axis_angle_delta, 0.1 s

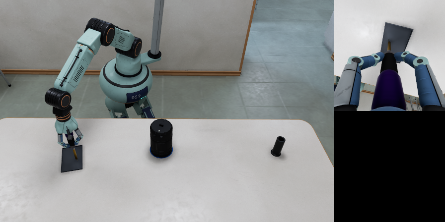R 341 -488 125, 0 0 -100, -60 -80 0, 22, tips 0 -20 146, 16 10 146, -15 9 146. Base. Camera 1317 -610 1109, -63 40 -66, 53 85 1

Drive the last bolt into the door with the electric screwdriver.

position: 1.8 -0.1 0.0; rotation: -0.23 -0.94 0.26 0.2; gripper: 2.5; thumb: -0.1 3.2 -2.0; index: -3.8 -2.4 -3.4; middle: 3.6 -2.1 -3.3
base: 0.0 0.0 0.0
